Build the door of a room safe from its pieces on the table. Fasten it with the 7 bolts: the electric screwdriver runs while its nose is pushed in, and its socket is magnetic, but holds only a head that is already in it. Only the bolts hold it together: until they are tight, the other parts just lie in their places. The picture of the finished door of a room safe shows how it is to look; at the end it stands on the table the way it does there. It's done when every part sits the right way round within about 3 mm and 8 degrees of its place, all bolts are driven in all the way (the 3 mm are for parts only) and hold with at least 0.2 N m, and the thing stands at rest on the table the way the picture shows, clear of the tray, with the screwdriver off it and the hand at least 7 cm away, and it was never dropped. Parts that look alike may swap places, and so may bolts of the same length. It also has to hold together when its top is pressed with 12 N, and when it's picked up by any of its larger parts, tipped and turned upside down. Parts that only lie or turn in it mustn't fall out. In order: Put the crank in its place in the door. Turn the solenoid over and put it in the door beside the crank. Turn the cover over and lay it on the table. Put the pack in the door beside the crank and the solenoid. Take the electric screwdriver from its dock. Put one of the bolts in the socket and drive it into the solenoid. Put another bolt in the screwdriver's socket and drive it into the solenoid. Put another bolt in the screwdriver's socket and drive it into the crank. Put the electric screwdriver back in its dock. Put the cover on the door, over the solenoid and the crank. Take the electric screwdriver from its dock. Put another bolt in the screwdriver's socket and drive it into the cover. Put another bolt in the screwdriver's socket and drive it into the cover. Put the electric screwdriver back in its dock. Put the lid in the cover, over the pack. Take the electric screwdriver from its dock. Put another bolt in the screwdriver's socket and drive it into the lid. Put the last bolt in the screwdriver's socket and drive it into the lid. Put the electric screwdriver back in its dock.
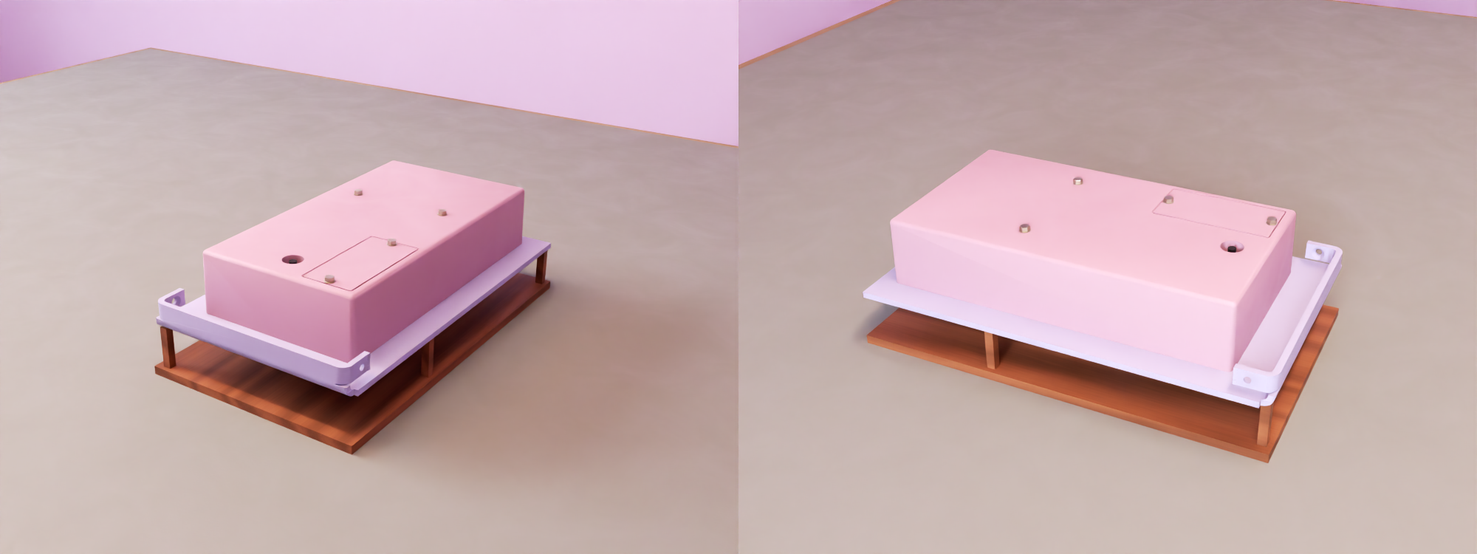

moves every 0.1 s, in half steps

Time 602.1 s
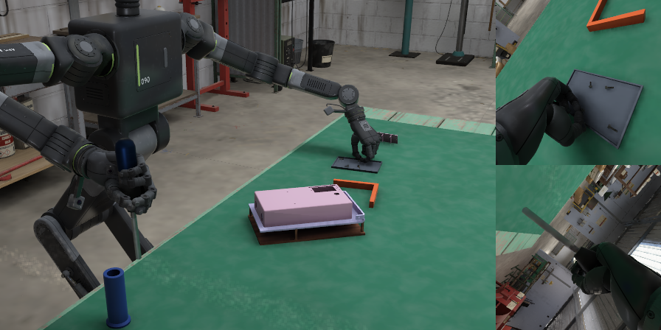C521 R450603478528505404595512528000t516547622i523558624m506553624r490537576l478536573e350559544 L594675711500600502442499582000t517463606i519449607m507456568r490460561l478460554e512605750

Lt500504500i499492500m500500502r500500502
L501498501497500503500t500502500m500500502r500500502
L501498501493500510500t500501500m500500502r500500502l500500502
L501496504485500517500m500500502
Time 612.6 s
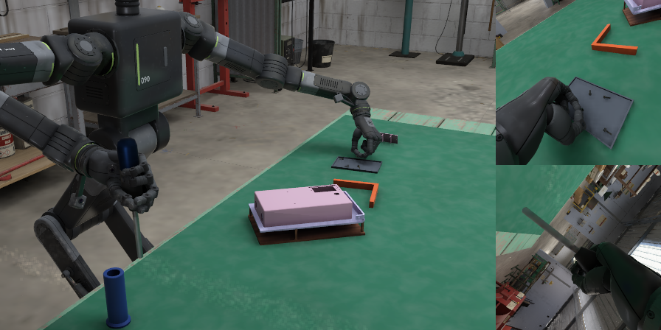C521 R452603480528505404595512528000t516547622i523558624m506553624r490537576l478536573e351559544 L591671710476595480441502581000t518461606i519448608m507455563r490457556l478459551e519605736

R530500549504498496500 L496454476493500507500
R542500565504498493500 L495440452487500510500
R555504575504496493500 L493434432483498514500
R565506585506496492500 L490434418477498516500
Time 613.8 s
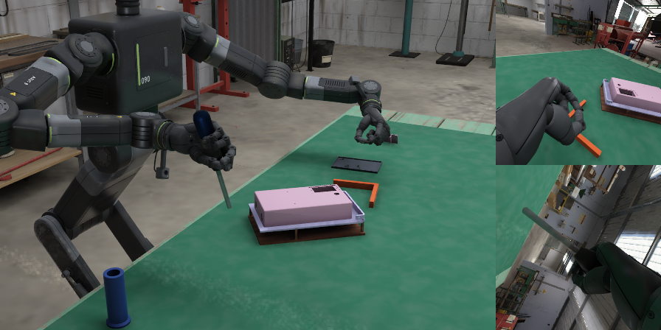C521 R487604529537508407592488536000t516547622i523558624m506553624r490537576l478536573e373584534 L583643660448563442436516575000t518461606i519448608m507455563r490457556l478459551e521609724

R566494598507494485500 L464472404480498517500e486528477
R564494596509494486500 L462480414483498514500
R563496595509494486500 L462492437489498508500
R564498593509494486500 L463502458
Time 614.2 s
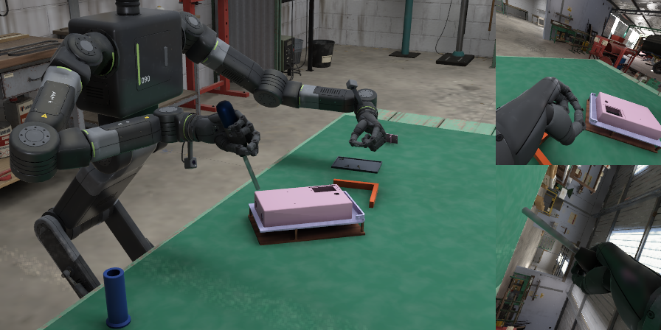C521 R500604547541509409589476538000t516547622i523558624m506553624r490537576l478536573e392599536 L576640645444553436433518572000t518461606i519449608m507455563r490457556l478459551e518615720

R566498595507494485500e601566533 L468504475
R564496591507494485500 L475504482
R564496591509494486500
R563498592509494486500e594548554
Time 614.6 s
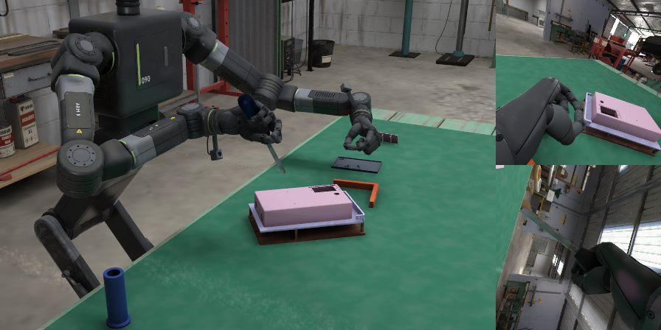C521 R512604563545508411585467540000t516547622i523558624m506553624r490537576l478536573e411612544 L572641641444552435433518572000t518461606i519449608m507455563r490457556l478459551e515618722

R563500595509494486500
R563498595507494485500
R563500595509494486500e585532568
R562502590507496487500
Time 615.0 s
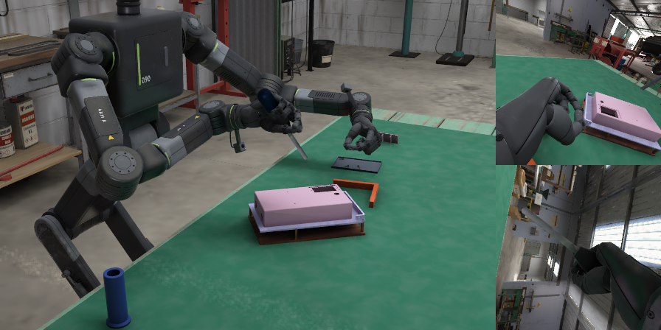C521 R525604582549508413580457541000t516547622i523558624m506553624r490537576l478536573e428620556 L572641641444552435433518572000t518461606i519449608m507455563r490457556l478459551e515618722

R563502589507496487500
R565502588507494487500e571514574
R563504586506494489500
R565504582506494489500 L496496498
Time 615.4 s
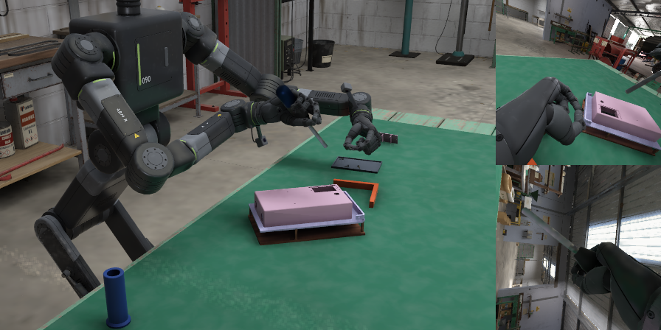C521 R540606601552507415575448541000t516547622i523558624m506553624r490537576l478536573e442623571 L572641642444552435433518572000t518461606i519449608m507455563r490457556l478459551e515618722

R563510578506496492500e556498576
R561516572506496492500 Lt502486491
R550522558504496496500
R539526543503496497500e534486542
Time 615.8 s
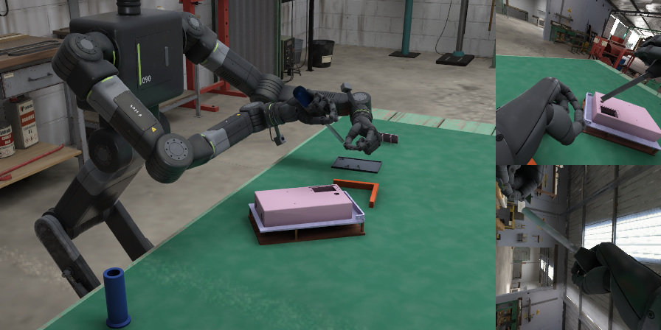C521 R552609615554506416571443541000t516547622i523558624m506553624r490537576l478536573e452623586 L572641642444552435433518572000t518461606i519449608m507455563r490457556l478459551e515618722

R526524527e529480525
R518516513
R508508506
hold
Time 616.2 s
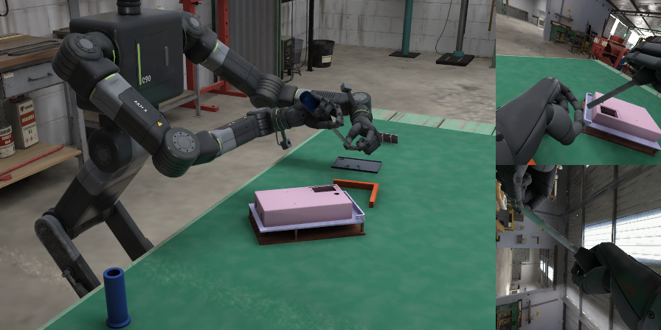C521 R556613618555506416570443542000t516547622i523558624m506553624r490537576l478536573e456620589 L572641641444552435433518572000t518461606i519449608m507455563r490457556l478459551e515618722

L497496500
hold
hold
hold
hold
hold
hold
hold
hold
hold
hold
hold
hold
hold
hold
hold
hold
Li503513491
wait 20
L494494500
L490492498
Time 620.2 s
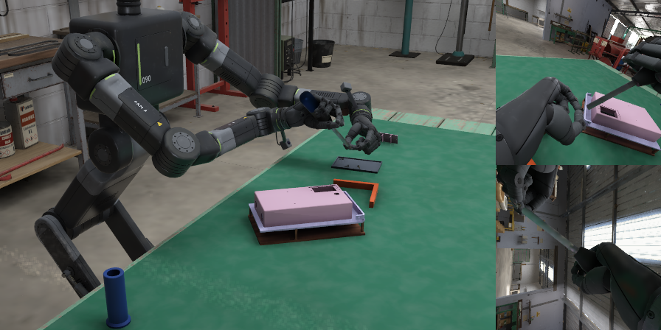C521 R556613618555506417570443542000t516547622i523558624m506553624r490537576l478536573e455620589 L572640642444552435433518572000t518461606i519449608m507455563r490457556l478459551e515618722

L490490498
L492490497
L494490497
L493492498
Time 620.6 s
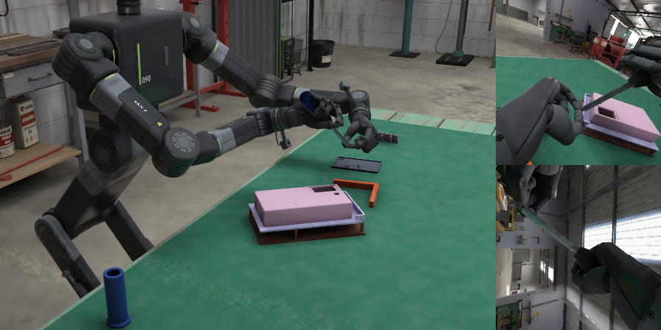C521 R556613618555506417570443542000t516547622i523558624m506553624r490537576l478536573e455620589 L571639641444552435433518572000t518461606i519449608m507455563r490457556l478459551e514619723

hold
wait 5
L496496498
hold
L494498497
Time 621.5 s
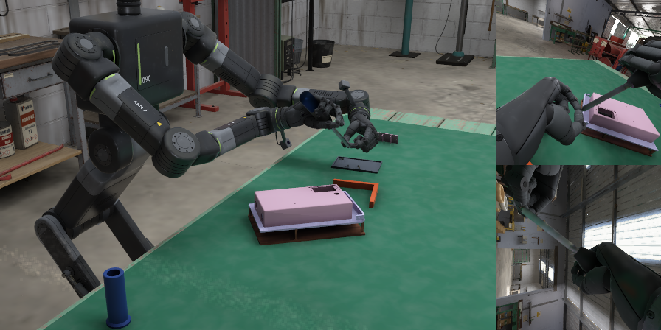C521 R556613618555506417570443542000t516547622i523558624m506553624r490537576l478536573e455620589 L570639641444552435433518572000t518461606i519449608m507455563r490457556l478459551e514619723

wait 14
L496496498
L494496497
hold
hold
hold
hold
hold
hold
L493494498
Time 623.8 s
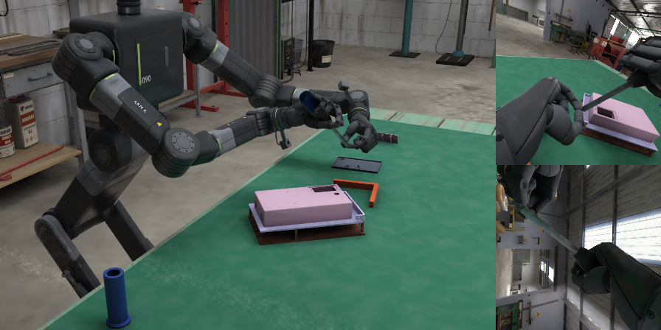C521 R556613618555506417570443542000t516547622i523558624m506553624r490537576l478536573e455620589 L570639641444552435433518572000t518461606i519449608m507455563r490457556l478459551e514619723

L492492497
L490490496
L489490494
L490490493
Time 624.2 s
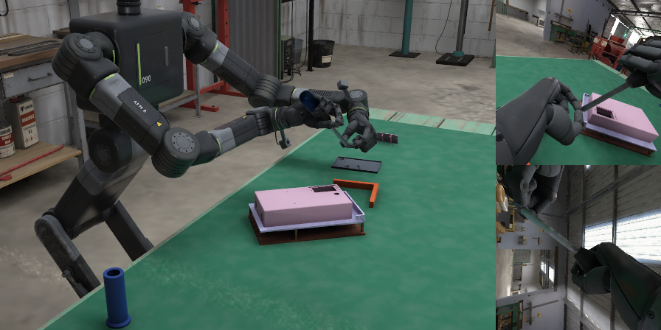C521 R555613618555507417570443542000t516547622i523558624m506553624r490537575l477536573e455620589 L569638641444552435433518572000t518461606i519448608m507455563r490457556l478459551e513619724

L490488493
hold
hold
hold
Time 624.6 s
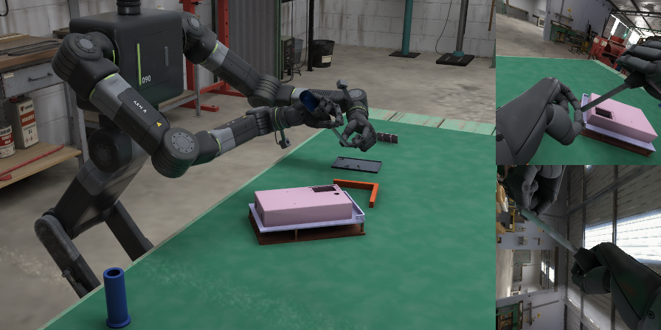C521 R555613618556507417570443543000t516547622i523558624m506553624r490537576l477536573e455620589 L569638640444552435433518572000t518461606i519448608m507455563r490457556l478459551e513620724

hold
hold
hold
hold
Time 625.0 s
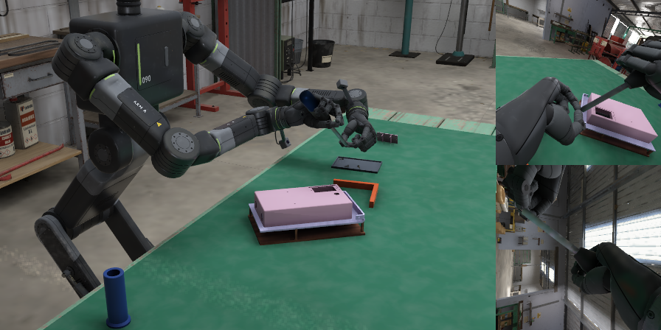C521 R555613618556507417570443543000t516547622i523558624m506553624r490537576l477536573e455620589 L569638640444552435433518572000t518461606i519448608m507455563r490457556l478459551e513620724

L496494496
L496496496t502490494i502509494
L499498496t501497498i501503498
Lt500501500i500499500
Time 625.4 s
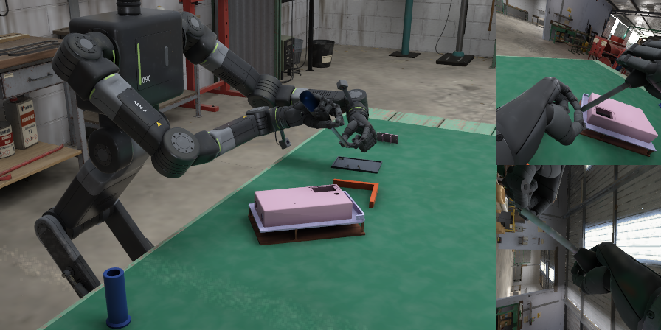C521 R556613618556507417570443543000t516547622i523558624m506553624r490537576l477536573e455620589 L569638640444552435433518572000t518461606i519448608m507455563r490457556l478459551e513620724

L499496496t500502500
Lt500503500i500498500
Lt500503500i499497500
Lt500505500i499492500m500501502r500501502l500500501
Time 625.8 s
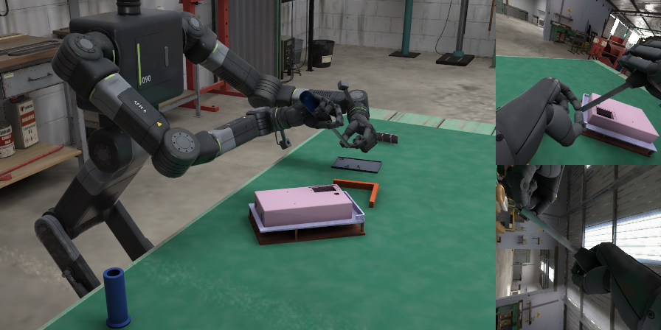C521 R556613618555507417570443542000t516547622i523558624m506553624r490537576l477536573e455620589 L569639640444552435433518572000t518463606i519447607m507455563r490457556l478459551e513619723

Lt500503501i499492501m500501506r500501504
Li499495501l501502505
Lt500500501i500499500m500500506r500501506l501501503
Lt500499500m500500506l501503504
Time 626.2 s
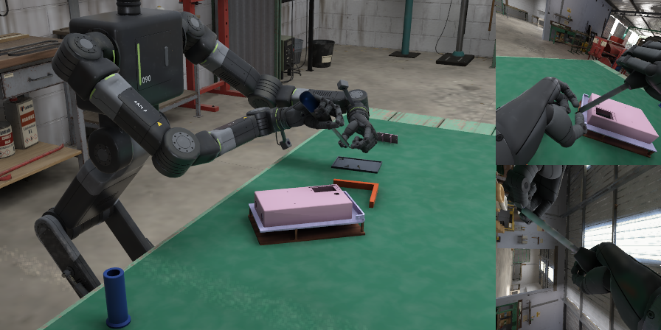C521 R556613618555506417570443542000t516547622i523558624m506553624r490537575l478536573e455620589 L569638640444552435433518572003t518466606i518439608m507457569r490458560l478460554e513619723

Lm500500502r500500503l501502503
Lm500500502r500500502l501501503
Lm500500502r500500502
hold
Ll500500501
Lr500501501
L497496500l500499501
hold
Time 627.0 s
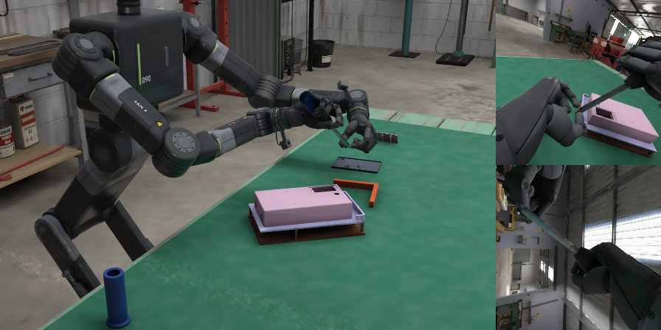C521 R556613618555506417570443542000t516547622i523558624m506553624r490537575l478536573e455620589 L569638640444552435433518572002t518465606i518440608m507457574r490460566l479461559e513619723

hold
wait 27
R496494498e506492497 L499496501
R490488496 L508494509
R483480491500500503500e505486479 L518490519503500503500
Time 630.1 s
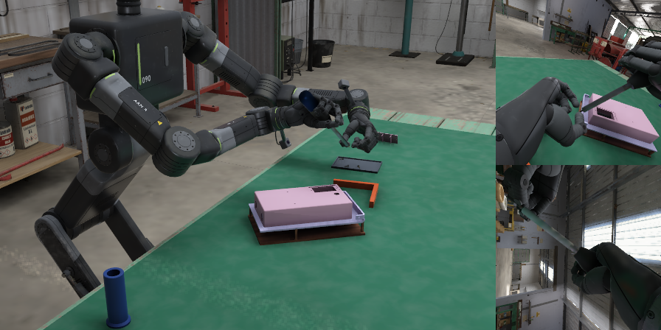C521 R555612618555506417570443542000t516547622i523558624m506553624r490537575l478536573e456619588 L571638641444552435433518572002t518465606i518440608m507457574r490460566l479461559e514619723

R471474481495500513500 L525492534514502509500
R457470469490500524500 L526496550528502518500
R446472455481500538500e479482432 L523500564543500525500
R438476443475498549500 L520506573556496532500
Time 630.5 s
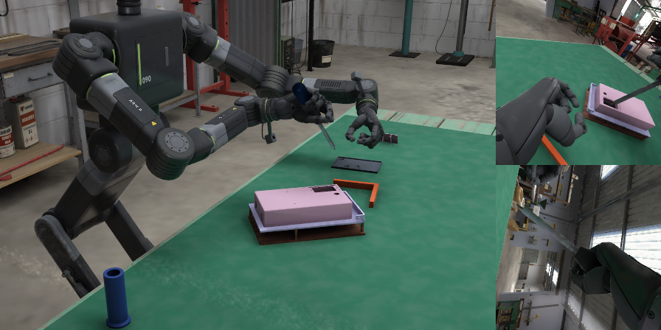C521 R547608611554508416579461547000t516547622i523558624m506553624r490537575l478536573e453617579 L575638652437556447433494574002t518465606i518440608m507457574r490460566l479461559e519612724

R436488434470498556500 L515508574564488533500
R438500432470498556500e471464423 L511508572567482530500
R443518438472498552500 L506508569566476525500
R449528449476498545500 L504510568566470523500
